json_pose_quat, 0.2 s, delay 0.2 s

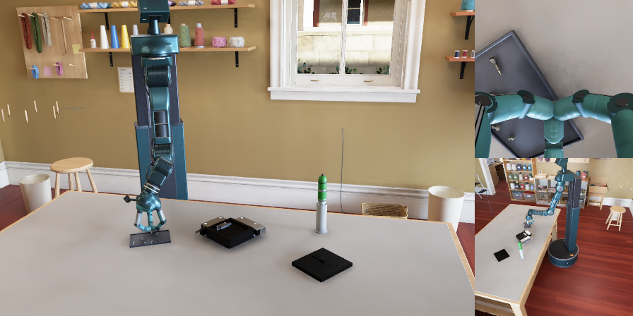R 497 -107 775, 0 0 -100, -47 89 0, 0, tips 0 -8 135, 6 4 135, -8 5 135. Base. Camera 2071 -161 1548, -92 24 -30, 26 97 -3
{"arm": {"position": [0.497, -0.107, 0.775], "rotation": [0.001, 0.240, -0.971, 0.001], "gripper": 0.000, "thumb": [0.000, -0.008, 0.135], "index": [0.006, 0.004, 0.135], "middle": [-0.008, 0.005, 0.135]}, "base": [0.000, 0.000, 0.000]}

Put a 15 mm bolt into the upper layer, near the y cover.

{"arm": {"position": [0.501, -0.107, 0.785], "thumb": [0.000, -0.006, 0.134], "index": [0.004, 0.002, 0.134], "middle": [-0.005, 0.003, 0.133]}}
